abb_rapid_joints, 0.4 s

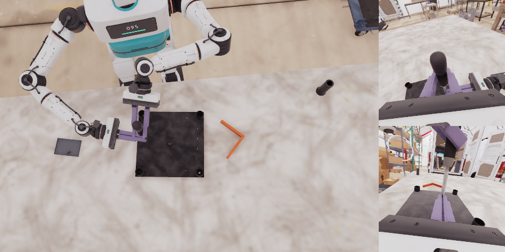R joints 65 51 -79 90 -17 30 -93, 575 -57 104, 34 93 -14, 94 -35 0, 3. L joints 108 17 -87 99 -122 70 -111, 591 -54 255, 77 -29 -57, -36 -93 -1, 29. Torso joints 211. Base. Camera 903 79 1375, -26 5 -96, 22 98 -1
T_ROB_R: MoveAbsJ [64.9,50.6,-78.7,90.0,-17.5,30.4,-92.7], vmax, fine, tool0;
T_ROB_R: g_MoveTo 2.6;
T_ROB_L: MoveAbsJ [108.2,17.5,-87.3,98.9,-121.6,70.5,-111.4], vmax, fine, tool0;
T_ROB_L: g_MoveTo 29.1;
Set_torso [211.3];
Set_base [0.0,0.0,0.0];

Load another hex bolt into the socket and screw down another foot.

T_ROB_R: MoveAbsJ [64.8,50.6,-78.5,90.1,-17.3,30.5,-92.8], vmax, fine, tool0;
T_ROB_R: g_MoveTo 0.0;
T_ROB_L: MoveAbsJ [107.8,17.6,-87.7,99.4,-122.4,70.2,-110.8], vmax, fine, tool0;
T_ROB_L: g_MoveTo 0.0;
Set_base [0.2,0.0,0.0];
